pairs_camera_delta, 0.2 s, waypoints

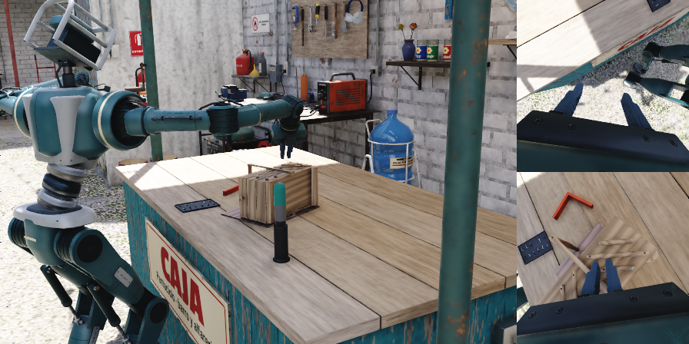R 94 -61 1864, -6 72 69, 98 -8 17, 12. L -647 -189 2212, 36 92 14, -26 24 -93, 69. Base. Camera 599, -3 -97 -24

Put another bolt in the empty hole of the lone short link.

R: position x=-51 y=-12 z=+13 rotation rx=-7.5 ry=-2.8 rz=-2.3 | L: position x=+0 y=+0 z=+0 | base forward=+0 left=+0 turn_left=+0.0
